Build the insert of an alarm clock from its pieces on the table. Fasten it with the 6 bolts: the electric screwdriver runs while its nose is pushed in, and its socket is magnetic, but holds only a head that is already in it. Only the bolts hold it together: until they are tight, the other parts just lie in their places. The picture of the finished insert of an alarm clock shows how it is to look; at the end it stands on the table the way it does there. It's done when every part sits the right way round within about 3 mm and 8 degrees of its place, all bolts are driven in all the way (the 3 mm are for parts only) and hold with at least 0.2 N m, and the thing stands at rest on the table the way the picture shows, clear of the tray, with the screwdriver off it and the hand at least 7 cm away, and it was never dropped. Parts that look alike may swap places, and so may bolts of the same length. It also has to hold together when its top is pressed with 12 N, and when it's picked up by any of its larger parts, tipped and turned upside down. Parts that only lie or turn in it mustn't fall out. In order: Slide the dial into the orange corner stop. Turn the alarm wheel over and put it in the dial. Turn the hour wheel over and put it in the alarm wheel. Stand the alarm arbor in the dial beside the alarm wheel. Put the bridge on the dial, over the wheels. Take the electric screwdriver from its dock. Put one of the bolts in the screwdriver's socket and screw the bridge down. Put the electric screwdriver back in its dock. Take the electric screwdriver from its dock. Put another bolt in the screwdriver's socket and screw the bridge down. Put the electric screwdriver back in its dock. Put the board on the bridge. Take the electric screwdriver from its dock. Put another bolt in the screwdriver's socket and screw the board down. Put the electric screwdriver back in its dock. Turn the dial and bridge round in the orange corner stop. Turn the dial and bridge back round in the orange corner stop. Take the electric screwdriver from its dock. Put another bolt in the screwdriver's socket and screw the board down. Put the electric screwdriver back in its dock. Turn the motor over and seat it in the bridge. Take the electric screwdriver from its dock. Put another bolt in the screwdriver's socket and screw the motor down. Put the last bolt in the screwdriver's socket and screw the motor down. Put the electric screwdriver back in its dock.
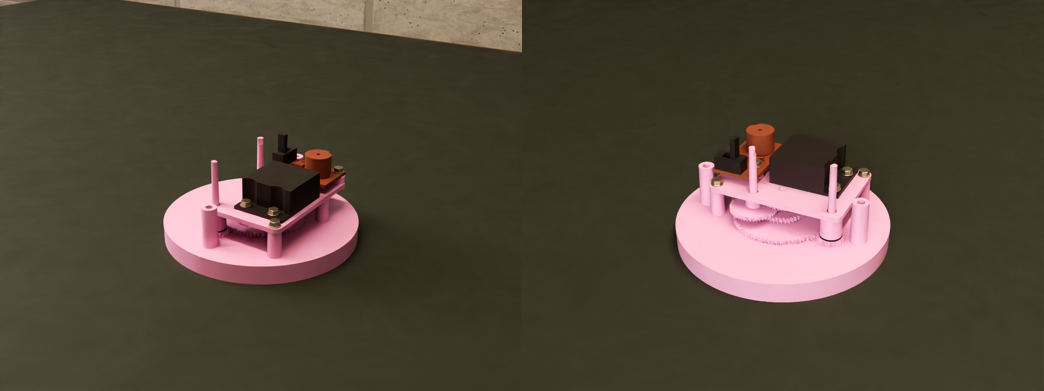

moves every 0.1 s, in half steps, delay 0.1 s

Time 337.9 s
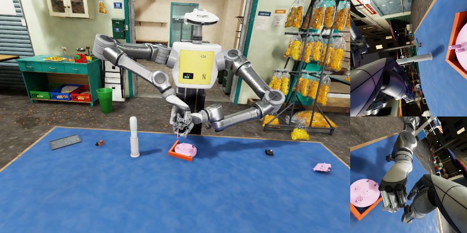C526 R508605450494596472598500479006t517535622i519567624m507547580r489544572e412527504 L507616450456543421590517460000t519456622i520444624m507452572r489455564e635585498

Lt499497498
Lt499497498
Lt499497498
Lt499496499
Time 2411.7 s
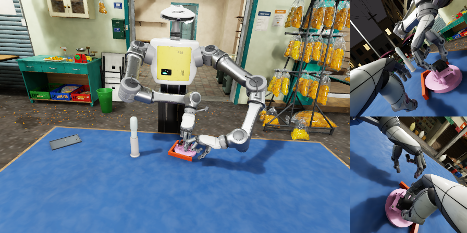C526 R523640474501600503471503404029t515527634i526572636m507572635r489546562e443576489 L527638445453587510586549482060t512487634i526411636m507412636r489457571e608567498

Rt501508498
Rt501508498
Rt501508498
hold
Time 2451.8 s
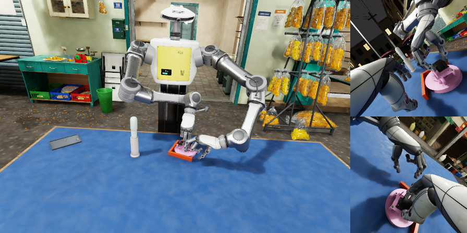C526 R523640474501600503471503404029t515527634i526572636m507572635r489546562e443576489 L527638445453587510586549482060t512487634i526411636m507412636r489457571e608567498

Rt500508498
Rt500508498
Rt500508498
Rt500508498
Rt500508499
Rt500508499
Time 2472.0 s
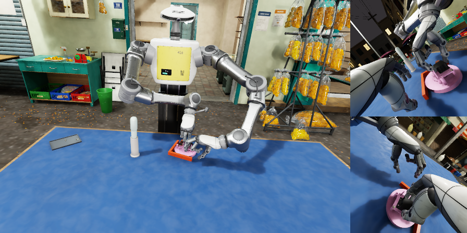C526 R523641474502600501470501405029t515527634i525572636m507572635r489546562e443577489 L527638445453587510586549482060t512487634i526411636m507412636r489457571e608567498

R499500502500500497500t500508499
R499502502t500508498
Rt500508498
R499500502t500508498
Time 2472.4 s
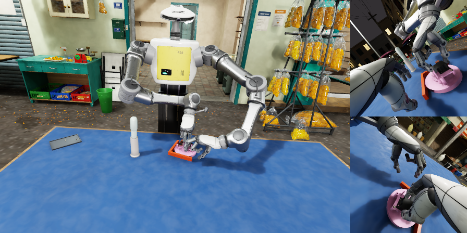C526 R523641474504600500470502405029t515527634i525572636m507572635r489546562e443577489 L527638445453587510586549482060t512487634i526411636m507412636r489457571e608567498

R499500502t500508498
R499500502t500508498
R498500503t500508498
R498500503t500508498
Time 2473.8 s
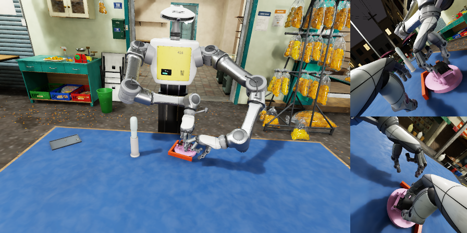C526 R523642474504600501470502405029t515527634i525572636m507572635r489546562e443578490 L527638445453587510586549482060t512487634i526411636m507412636r489457571e608567498

Rt499508499
Rt499508498
Rt499508498
Rt499508498
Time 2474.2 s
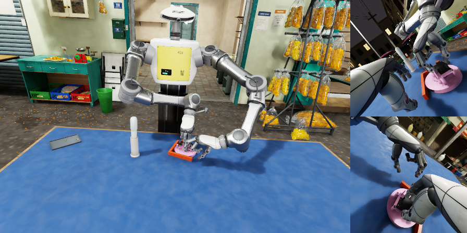C526 R523642474504600500470502405029t515527634i525572636m507572635r489546562e443578490 L527638445453587510586549482060t512487634i526411636m507412636r489457571e608567498

Rt499508498
Rt499508498
Rt499508498
Rt499508499
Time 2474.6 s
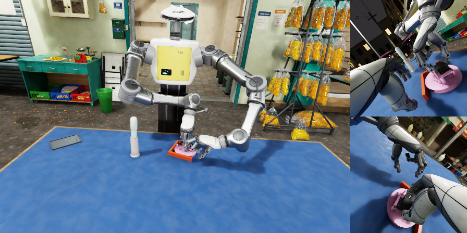C526 R523642474504600500470502405029t515527634i525572636m507572635r489546562e443578490 L527638445453587510586549482060t512487634i526411636m507412636r489457571e608567498

Rt499508499
Rt499508499
Rt499508498i500497499
Rt499508498
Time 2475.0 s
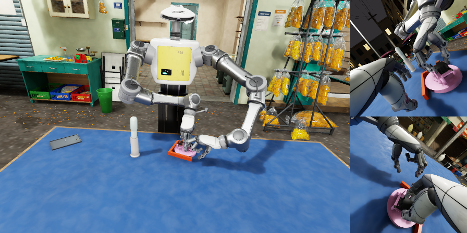C526 R523642474504600500470502405029t515527634i525572636m507572635r489546562e443578490 L527638445453587510586549482060t512487634i526411636m507412636r489457571e608567498

Rt499508498
Rt499508498i500496499
Rt499508498
Rt499507498
Rt499507499
Rt499508499
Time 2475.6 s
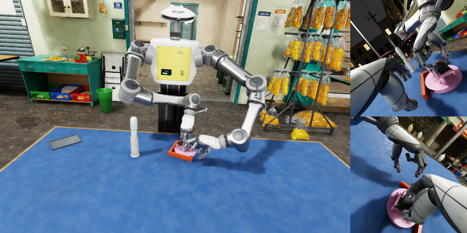C526 R523642474504600500470502405029t515527634i526572635m507572635r489546562e443578490 L527638445453587510586549482060t512487634i526411636m507412636r489457571e608567498

Rt499508499
Rt499508498
Rt499508498
Rt499508498
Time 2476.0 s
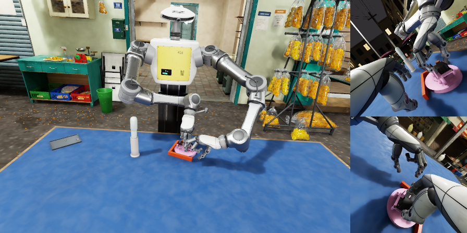C526 R523642474504600500470502405029t515527634i526572635m507572635r489546562e443578490 L527638445453587510586549482060t512487634i526411636m507412636r489457571e608567498

Rt499508499
Rt499508499
Rt499508498
Rt499508498
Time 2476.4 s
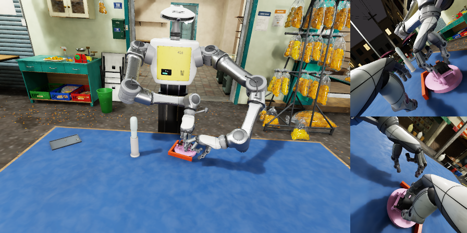C526 R523642474504600500470502405029t515527634i526572635m507572635r489546562e443578490 L527638445453587510586549482060t512487634i526411636m507412636r489457571e608567498

Rt499508498
Rt499508498
Rt499508498
Rt499508498
Rt499508499
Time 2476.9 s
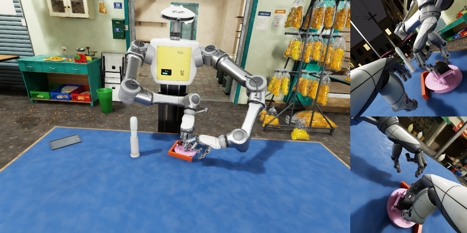C526 R523642474504600500470502405029t515527634i526572635m507572635r489546562e443578490 L527638445453587510586549482060t512487634i526411636m507412636r489457571e608567498

Rt499508499
Rt499508499
Rt499508498
Rt499508498
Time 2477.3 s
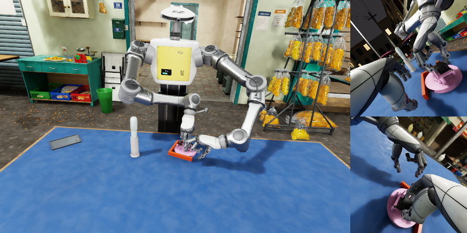C526 R523642474504600500470502405029t515527634i526572635m507572635r489546562e443578490 L527638445453587510586549482060t512487634i526411636m507412636r489457571e608567498

Rt499508498
Rt499508498
Rt499508498
Rt499508498
Rt499508498
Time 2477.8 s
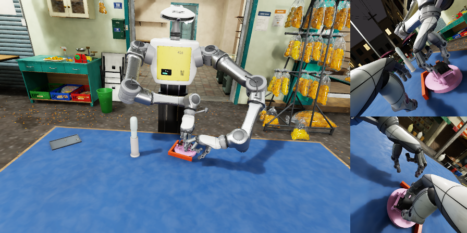C526 R523642474504600500470502405029t515527634i526572635m507572635r489546562e443578490 L527638445453587510586549482060t512487634i526411636m507412636r489457571e608567498

Rt499508499
Rt499508499
Rt499508499
Rt500508498
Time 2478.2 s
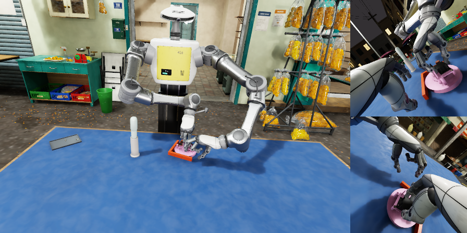C526 R523642474504600500470502405029t515527634i526572635m507572635r489546562e443578490 L527638445453587510586549482060t512487634i526411636m507412636r489457571e608567498

Rt500508498
Rt500508498
Rt500508498
Rt500508498
Rt500508498
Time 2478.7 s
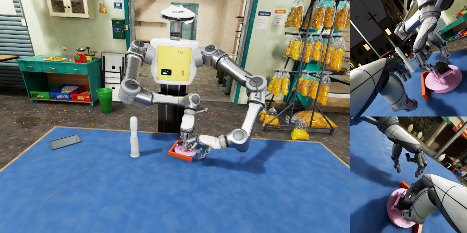C526 R523642474504600500470502405029t515527634i526572635m507572635r489546562e443578490 L527638445453587510586549482060t512487634i526411636m507412636r489457571e608567498

Rt500508499
Rt500508499
Rt500508499
Rt500508498
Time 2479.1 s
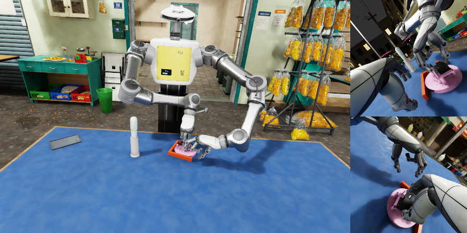C526 R523642474504600500470502405029t515527634i526572635m507572635r489546562e443578490 L527638445453587510586549482060t512487634i526411636m507412636r489457571e608567498

Rt500508498
Rt500508498
Rt500508498
Rt500508498
Rt500508499m500497500
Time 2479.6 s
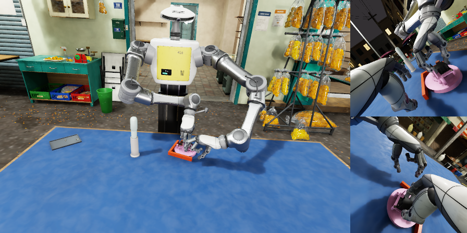C526 R523642474504600500470502405029t515527634i526572635m507572635r489546562e443578490 L527638445453587510586549482060t512487634i526411636m507412636r489457571e608567498

Rt500508499
Rt500508498
Rt500508498
Rt500508498
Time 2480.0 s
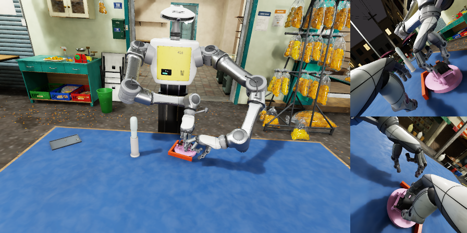C526 R523642474504600500470502405029t515527634i526572635m507573636r489546562e443578490 L527638445453587510586549482060t512487634i526411636m507412636r489457571e608567498

Rt500508498
Rt500508498m500496498
Rt500508498
Rt500508499
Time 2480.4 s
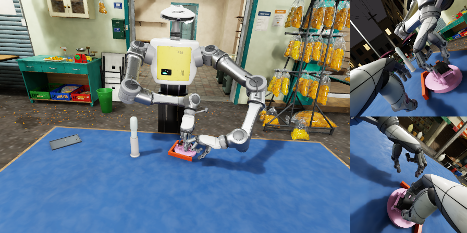C526 R523642474504600500470502405029t515527634i526572635m507573636r489546562e443578490 L527638445453587510586549482060t512487634i526411636m507412636r489457571e608567498

Rt500508499m500497499
Rt500508498
Rt500508498
R498498503t500508498
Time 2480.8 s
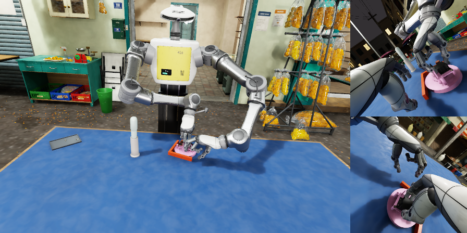C526 R523642474504600500470502405029t515527634i526572635m507573635r489546562e443578490 L527638445453587510586549482060t512487634i526411636m507412636r489457571e608567498

Rt500508499
R496498502t500508499
R496498502t500508498
Rt500508498
Rt500508498
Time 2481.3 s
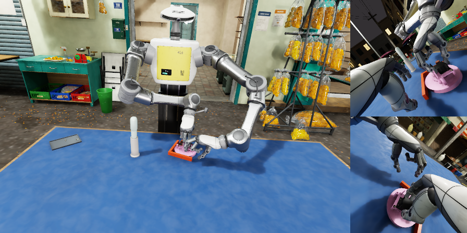C526 R523642475504600500470502405029t515527634i526572635m507573635r489546562e442578490 L527638445453587510586549482060t512487634i526411636m507412636r489457571e608567498

Rt500508499
Rt501508499
Rt501508499
Rt501508498
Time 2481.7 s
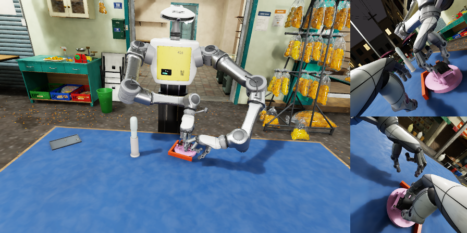C526 R523642475504600500470502405029t515527634i526572635m507573635r489546562e442578490 L527638445453587510586549482060t512487634i526411636m507412636r489457571e608567498

Rt501508498
Rt501508498
Rt501508498
hold
Rm499496499
Rt501508499
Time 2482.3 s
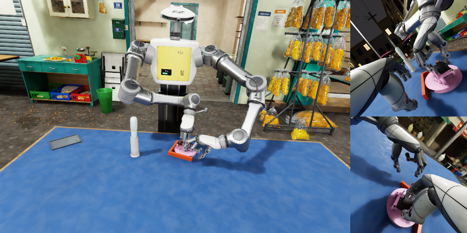C526 R523642475504600500470502405029t515527634i526572635m507573635r489546562e442578490 L527638445453587510586549482060t512487634i526411636m507412636r489457571e608567498

hold
Rm500496499
hold
hold
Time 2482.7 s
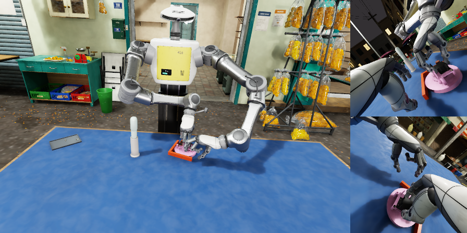C526 R523642475504600500470502405029t515527634i526572635m507573636r489546562e442578490 L527638445453587510586549482060t512487634i526411636m507412636r489457571e608567498

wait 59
Rt502508498
hold
hold
hold
hold
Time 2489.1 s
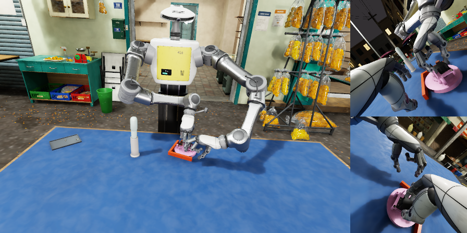C526 R523642475504600500470502405029t515527634i526572635m507573636r489546562e442578490 L527638445453587510586549482060t512487634i526411636m507412636r489457571e608567498

hold
hold
Rm500495498
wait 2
Rt502508499
Rt502508499
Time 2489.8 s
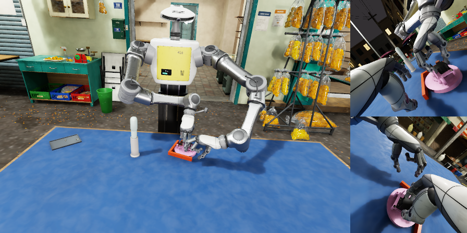C526 R523642475504600500470502405029t515527634i526572635m507572635r489546562e442578490 L527638445453587510586549482060t512487634i526411636m507412636r489457571e608567498

Rt502508499
Rm500496499
hold
hold
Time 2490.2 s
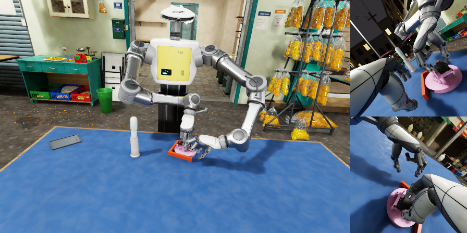C526 R523642475504600500470502405029t515527634i526572635m507572635r489546562e442578490 L527638445453587510586549482060t512487634i526411636m507412636r489457571e608567498

Rt502508498
Rt502508498
Rt502508498
Rt502508498
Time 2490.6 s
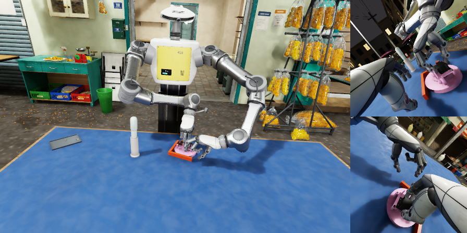C526 R523642475504600500470502405029t515527634i526572635m507572636r489546562e442578490 L527638445453587510586549482060t512487634i526411636m507412636r489457571e608567498

Rt502508499
Rt502508499
Rt502508499
Rt502508498
Rt502508498
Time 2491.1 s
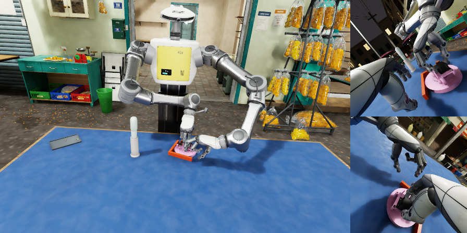C526 R523642475504600500470502405029t515527634i526572635m507572636r489546562e442578490 L527638445453587510586549482060t512487634i526411636m507412636r489457571e608567498

Rt502508498
Rt502508499i499497500
Rt503508499
Rt503508498
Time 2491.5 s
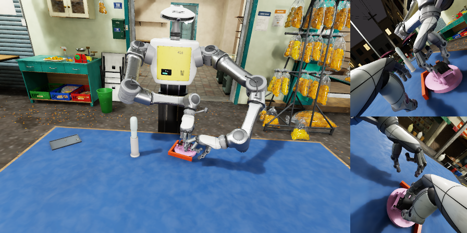C526 R523642475504600500470502405029t515527634i526572635m507573636r489546562e442578490 L527638445453587510586549482060t512487634i526411636m507412636r489457571e608567498

Rt503508498m499495498
Rt503508498
Rt503507499i500496499
Rt503508499
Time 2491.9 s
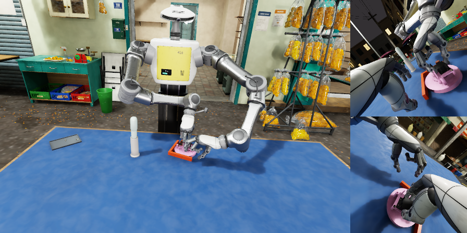C526 R523642475504600500470502405029t515527634i525572636m507572635r489546562e442578490 L527638445453587510586549482060t512487634i526411636m507412636r489457571e608567498

Rt503508499
Rt503508499m500496499
Rt503508499
Rt503508498
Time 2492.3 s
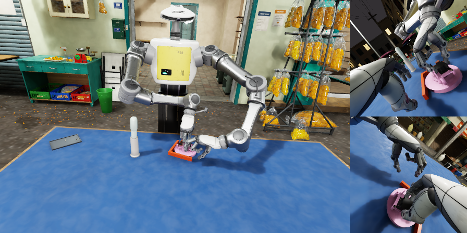C526 R523642475504600500470502405029t515527634i526572636m507572635r489546562e442578490 L527638445453587510586549482060t512487634i526411636m507412636r489457571e608567498

Rt503508498
R499500504500500503500t503508498
Rt503508499
R499498502t503508499
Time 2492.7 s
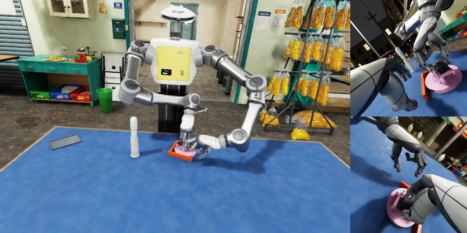C526 R523642475503600501470502405029t515527634i526572636m507573636r489546562e443578490 L527638445453587510586549482060t512487634i526411636m507412636r489457571e608567498

Rt503508499
R497500500t503508498
Rt503508498
R499498502t503508498
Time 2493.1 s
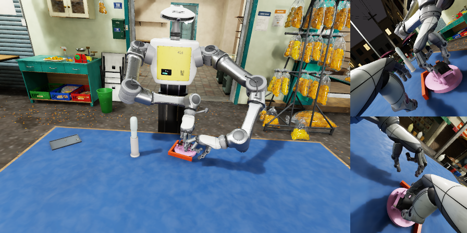C526 R523642475502600501470501405029t515527634i526572636m507573636r489546562e443578490 L527638445453587510586549482060t512487634i526411636m507412636r489457571e608567498

Rt503508499
Rt503508499
Rt503508499
Rt503508498
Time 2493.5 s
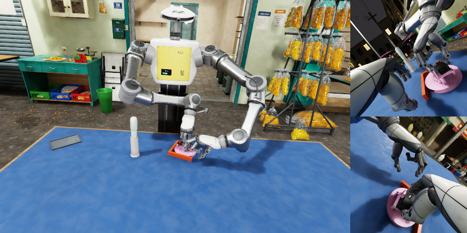C526 R523642475502600501470501405029t515527634i526572636m507573636r489546562e443578490 L527638445453587510586549482060t512487634i526411636m507412636r489457571e608567498

Rt503508498
Rt503508498
Rt503508499
Rt503508499
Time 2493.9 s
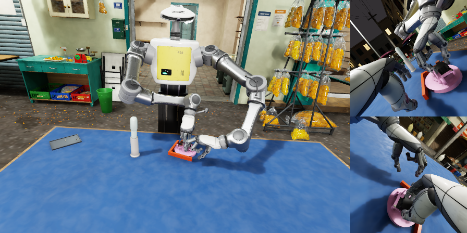C526 R523642475502600501470501405029t515527634i526572636m507573636r489546562e443578490 L527638445453587510586549482060t512487634i526411636m507412636r489457571e608567498

Rt503508499i499496499
Rt503508499
Rt503508498
Rt503508498
Rt503508498
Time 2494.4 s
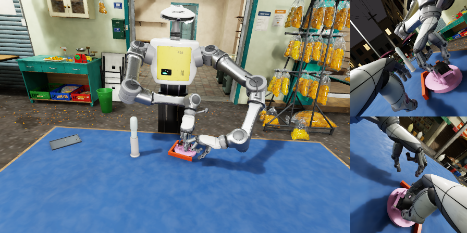C526 R523642475502600501470501405029t515527634i525572636m507573636r489546562e443578490 L527638445453587510586549482060t512487634i526411636m507412636r489457571e608567498

Rt503508499
Rt503508499
Rt503508499
Rt503508498
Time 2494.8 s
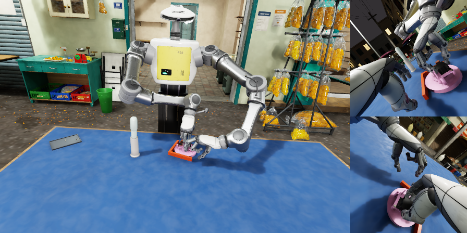C526 R523642475502600501470501405029t515527634i525572636m507572636r489546562e443578490 L527638445453587510586549482060t512487634i526411636m507412636r489457571e608567498

Rt503508498
Rt503508498
Rt503508499
Rt503508499
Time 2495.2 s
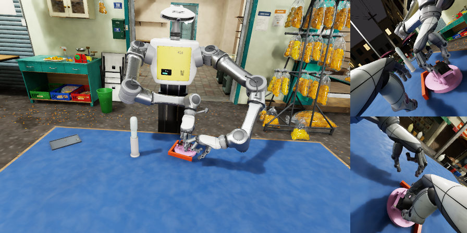C526 R523642475502600501470501405029t515527634i525572636m507573636r489546562e443578490 L527638445453587510586549482060t512487634i526411636m507412636r489457571e608567498

Rt503508499
Rt503508498
Rt503508498
Rt503508498
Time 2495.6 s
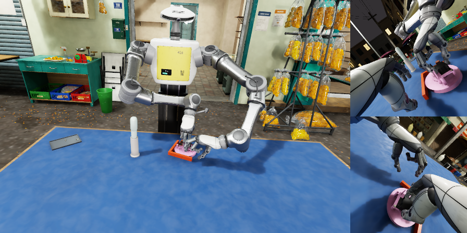C526 R523642475502600501470501405029t515527634i525572636m507572636r489546562e443578490 L527638445453587510586549482060t512487634i526411636m507412636r489457571e608567498

Rt503508499
Rt503508499
Rt503508499
Rt503508499
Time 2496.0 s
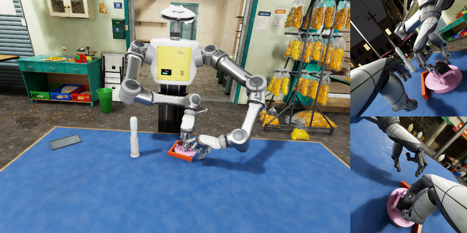C526 R523642475502600501470501405029t515527634i525572636m507572636r489546562e443578490 L527638445453587510586549482060t512487634i526411636m507412636r489457571e608567498

Rt503508498
Rt503508498
Rt503508498
Rt503507499
Rt503507499
